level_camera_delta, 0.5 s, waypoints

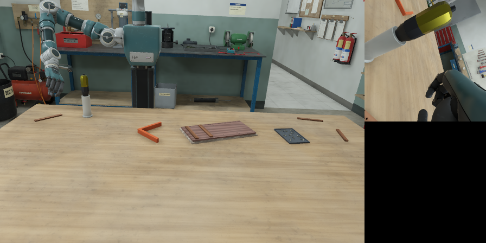R -588 416 1235, -19 88 -44, 75 -16 -64, 12, tips 18 28 106, 17 66 107, 7 44 74, -10 41 66, -22 39 59. Base. Camera 527, 2 38 92, 100 -4 0

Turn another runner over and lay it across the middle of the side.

R477500499532499481501t500500500i500500500m500500500r500500500l500500500 B500500500
